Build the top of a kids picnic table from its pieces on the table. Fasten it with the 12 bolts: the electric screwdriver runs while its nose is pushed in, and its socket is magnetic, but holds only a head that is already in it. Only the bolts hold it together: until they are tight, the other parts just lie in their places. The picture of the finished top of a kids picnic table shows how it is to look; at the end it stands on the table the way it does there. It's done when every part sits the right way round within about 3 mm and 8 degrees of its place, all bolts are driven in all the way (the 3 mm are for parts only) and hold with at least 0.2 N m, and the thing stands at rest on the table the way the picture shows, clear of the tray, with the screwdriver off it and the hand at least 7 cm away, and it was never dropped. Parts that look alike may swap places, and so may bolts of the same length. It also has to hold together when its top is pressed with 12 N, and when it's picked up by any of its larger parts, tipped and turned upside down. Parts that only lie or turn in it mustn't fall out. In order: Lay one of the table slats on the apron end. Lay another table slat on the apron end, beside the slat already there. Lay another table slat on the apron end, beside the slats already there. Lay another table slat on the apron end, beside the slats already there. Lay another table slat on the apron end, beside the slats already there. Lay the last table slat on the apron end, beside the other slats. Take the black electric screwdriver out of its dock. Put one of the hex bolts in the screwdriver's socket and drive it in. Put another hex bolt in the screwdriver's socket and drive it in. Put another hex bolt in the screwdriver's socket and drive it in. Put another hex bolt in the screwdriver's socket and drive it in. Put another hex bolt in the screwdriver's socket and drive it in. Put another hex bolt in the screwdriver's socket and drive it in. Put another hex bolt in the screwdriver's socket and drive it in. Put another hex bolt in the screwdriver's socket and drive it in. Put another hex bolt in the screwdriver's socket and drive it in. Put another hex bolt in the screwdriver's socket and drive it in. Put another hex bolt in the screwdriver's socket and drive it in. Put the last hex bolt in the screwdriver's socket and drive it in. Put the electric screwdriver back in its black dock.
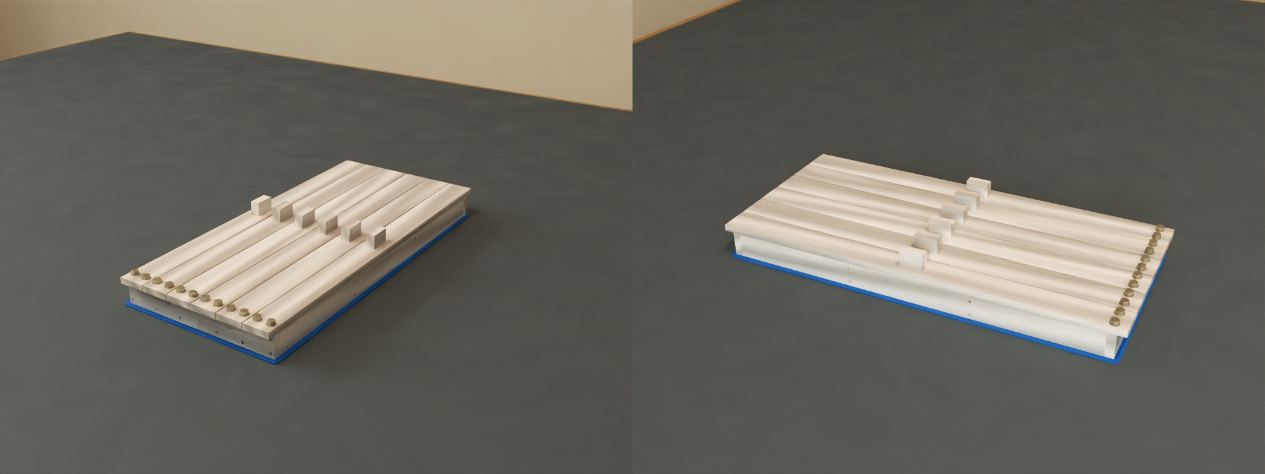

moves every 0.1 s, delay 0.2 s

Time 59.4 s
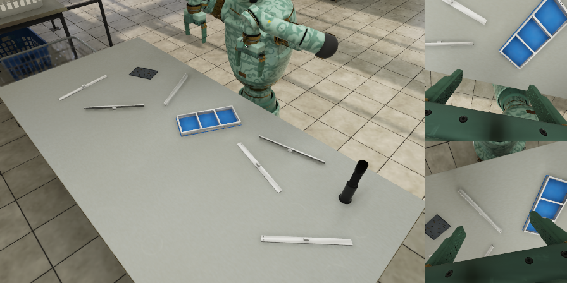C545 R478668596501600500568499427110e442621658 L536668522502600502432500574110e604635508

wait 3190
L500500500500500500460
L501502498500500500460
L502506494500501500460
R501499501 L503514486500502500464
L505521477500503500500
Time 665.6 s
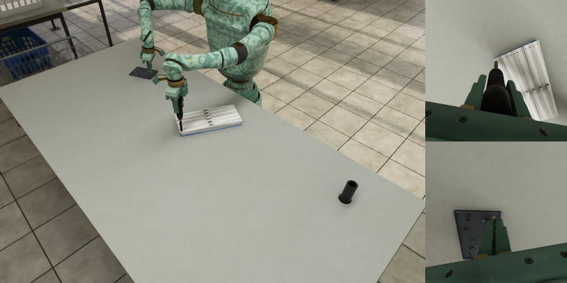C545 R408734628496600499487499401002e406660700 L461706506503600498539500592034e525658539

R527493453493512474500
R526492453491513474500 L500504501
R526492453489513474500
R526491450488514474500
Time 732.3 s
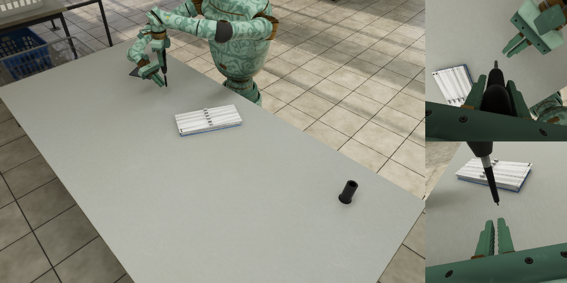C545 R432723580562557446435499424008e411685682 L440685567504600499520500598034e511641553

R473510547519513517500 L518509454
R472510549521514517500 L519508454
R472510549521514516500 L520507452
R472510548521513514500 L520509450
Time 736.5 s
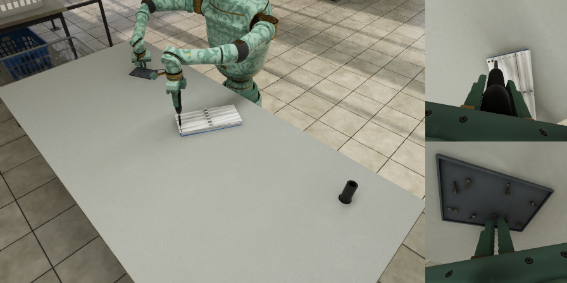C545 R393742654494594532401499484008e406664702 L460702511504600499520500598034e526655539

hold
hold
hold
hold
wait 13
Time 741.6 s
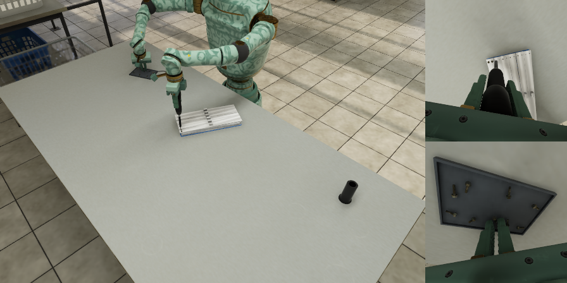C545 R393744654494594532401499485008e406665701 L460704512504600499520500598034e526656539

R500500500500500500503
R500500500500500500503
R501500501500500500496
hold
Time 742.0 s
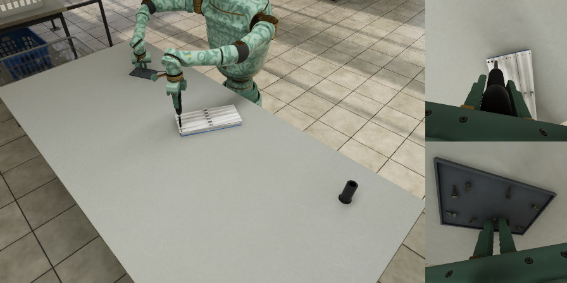C545 R393744653494594533401499485011e406665701 L460704512504600499520500598034e526656539

hold
R500500501500500500495
hold
hold
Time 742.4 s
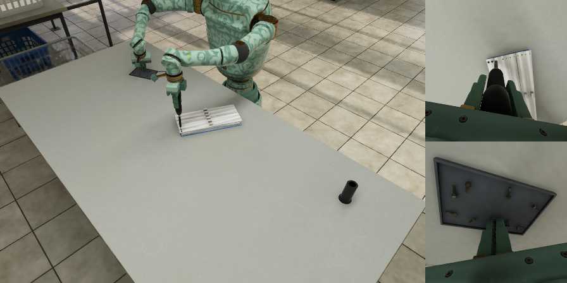C545 R393744653494594533401499485004e406665701 L460704512504600499520500598034e526656539

hold
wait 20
L500499500
hold
L500499500
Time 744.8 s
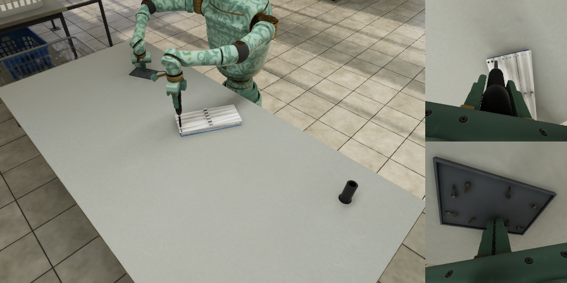C545 R393744654494594533401499485002e406665701 L460704512504600499520500598034e526656539

L501500500
hold
L501500501
L500500501
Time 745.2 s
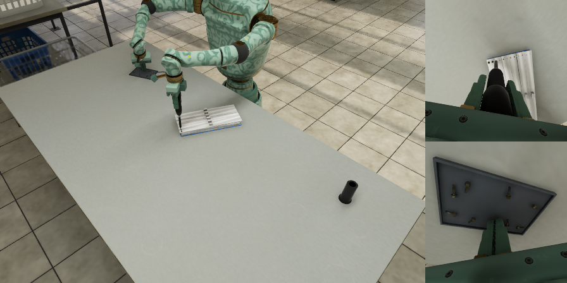C545 R393744654494594533401499485002e406665701 L460704511504600499520500598034e526656539

L500501501
hold
hold
R501500500
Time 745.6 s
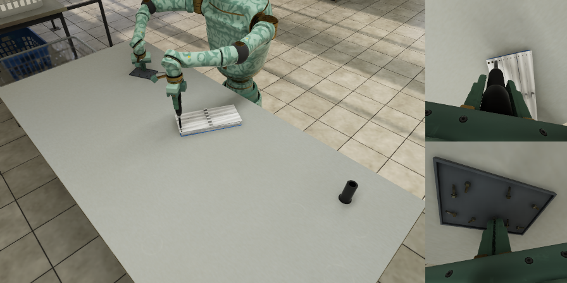C545 R393744654494594533401499485002e406665701 L460705511504600499520501598034e526657539

hold
hold
hold
hold
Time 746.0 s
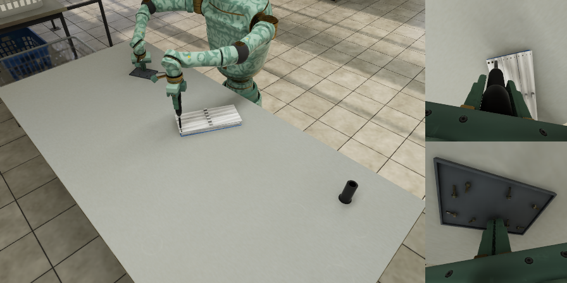C545 R393744653494594533401499485002e406665701 L460705511504600499520500598034e526657539

hold
hold
L500499500
hold
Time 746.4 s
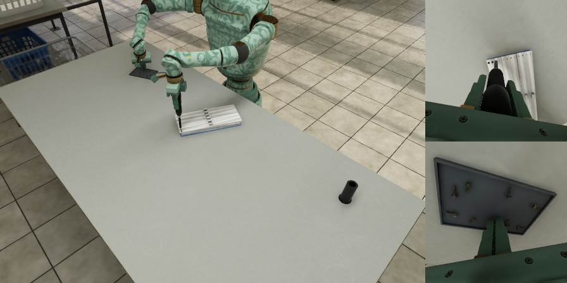C545 R393744653494594533401499485002e406665701 L460705511504600499520500598034e526657539

hold
hold
hold
hold
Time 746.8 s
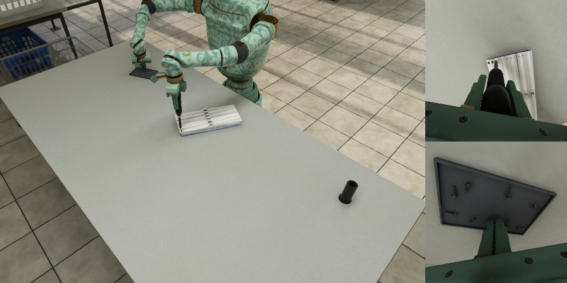C545 R393744653494594533401499485002e406665701 L460705511504600499520500598034e526657539

hold
hold
hold
hold
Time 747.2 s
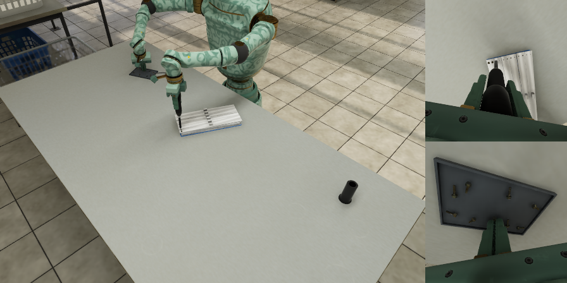C545 R393744653494594533401499485002e406665701 L460705511504600499520500598034e526657539

R500499501
R500496501 L500501500
R501492500 L500502501
R502486498499499500500 L500503501
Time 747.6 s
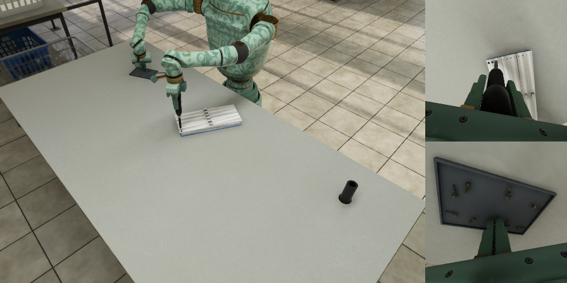C545 R393743654494594533401499485002e406665701 L460705511504600499520500598034e526657539

R503482493497498500500 L500505500
R507482484492496498500
R512485474488493497500 L500504500
R519490462483490495500 L501504501
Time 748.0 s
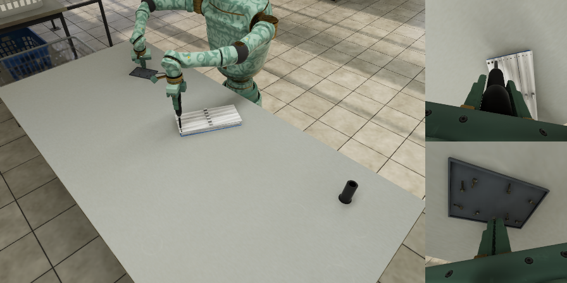C545 R394738651494595529402499482002e406663702 L460706511504600499520500598034e526657539

R523494453479489494500
R525495450477488492500
R527494448476487491500e500510497
R530493447476486489500
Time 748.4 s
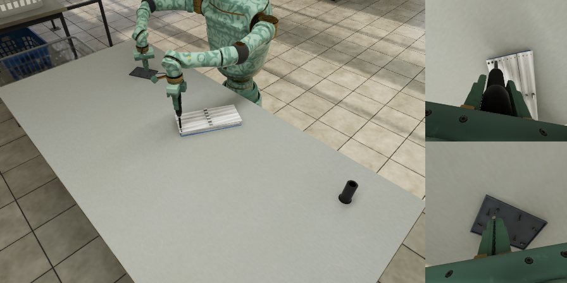C545 R402734635498600503405499468002e406663703 L460706512504600498520501598034e526657539

R531492447476486488500
R530491448476486487500 L501504500
R529492451478487486500
R528493452479487485500
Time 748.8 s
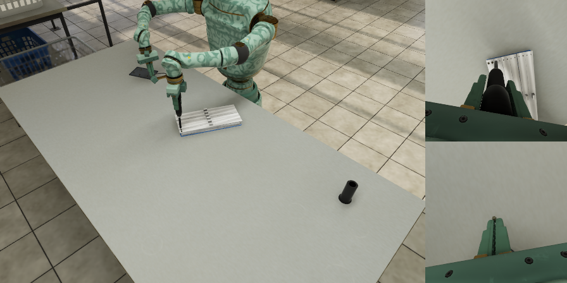C545 R414731612516594472414500450002e406669699 L460706511504600498520501598034e526658539

R528493451480487484500
R528492452480487484500 L501504500
R528492453481488483500 L501505500
R526492457484489484500
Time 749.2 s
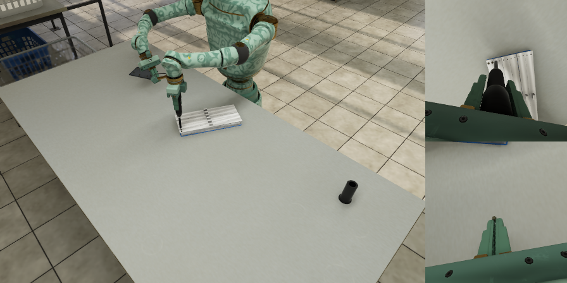C545 R426728591543576452425500433002e408678691 L460706511504600498520501598034e526658539

R522492464487490486500 L500504500
R516494475490493490500
R510497485494496493500
R505499493
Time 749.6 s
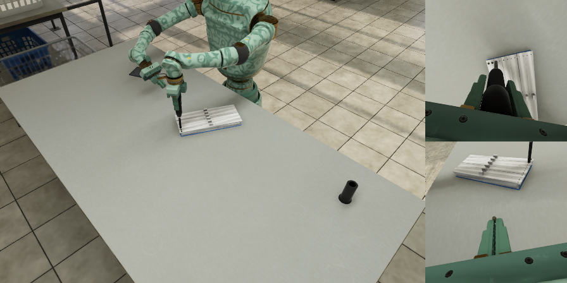C545 R436724575566553447437500422002e413687676 L460707511504600499520500598034e526658539

R502499497499500499500
hold
L500504501
hold
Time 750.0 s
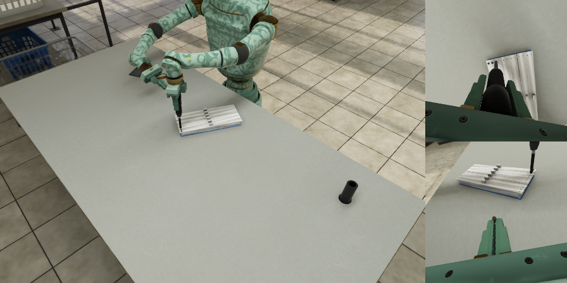C545 R438723572569549446439499421002e416690672 L460707511504600499520501598034e526658539

hold
hold
hold
hold
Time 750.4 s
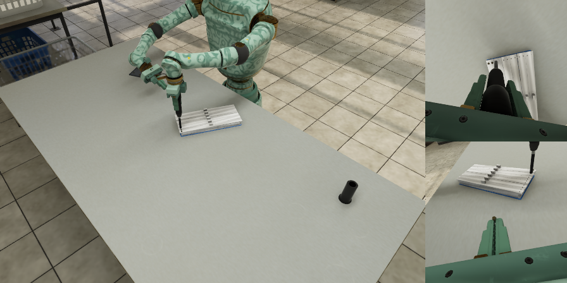C545 R438723572569548446439499421002e416690672 L460707511504600498520501598034e526658539

L501504500
hold
hold
hold
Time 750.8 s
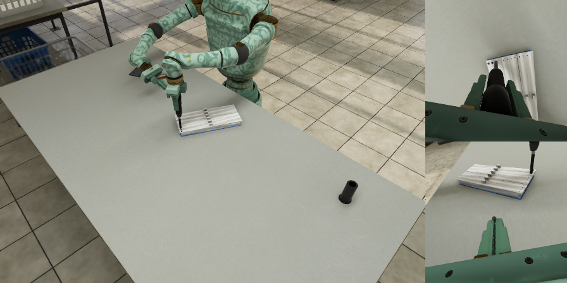C545 R438723572569549446439499421002e416690672 L460707511504600499520501598034e526658539

hold
hold
hold
hold
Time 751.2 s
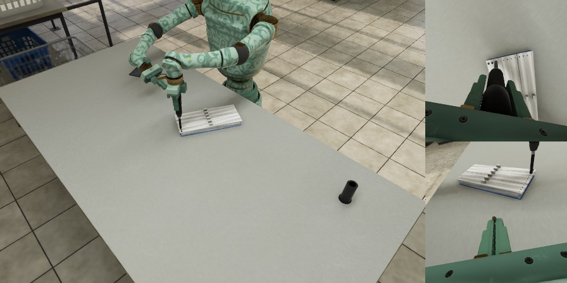C545 R438723572569549446439499421002e416690672 L460707511504600499520501598034e526658539

hold
L500503501
hold
hold
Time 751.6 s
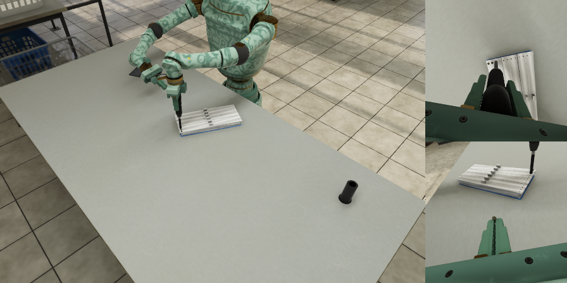C545 R438723572569549446439499421002e416690672 L460707511504600499519501598034e526658539

hold
hold
hold
hold
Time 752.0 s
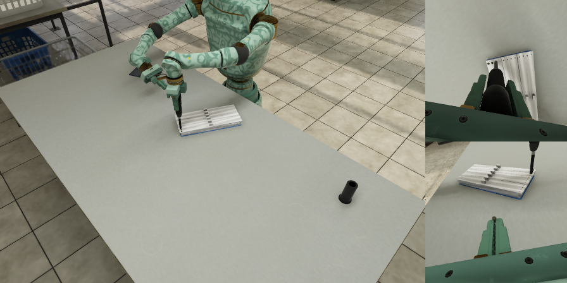C545 R438723572569549446439499421002e416690672 L460707512504600498520501598034e526658539

hold
hold
hold
L501501500501498500500
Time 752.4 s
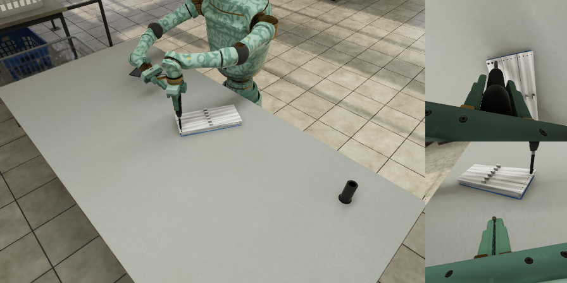C545 R438723572569549446439499421002e416690672 L460707512504600498520501598034e526658539

L501499500501497500500
L501498500500497500500
L501497501500497500500
L501496500
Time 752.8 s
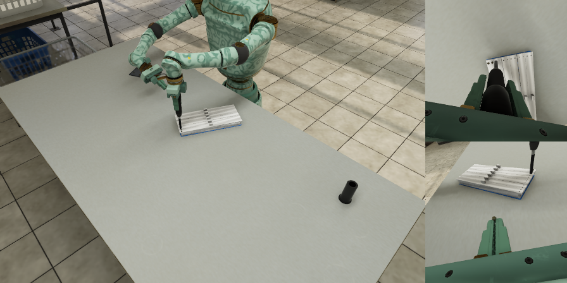C545 R438724572569549446439499421002e416690672 L460706511504600499517500599034e526658539

L501494500
L501492501
L501491501
L501490501
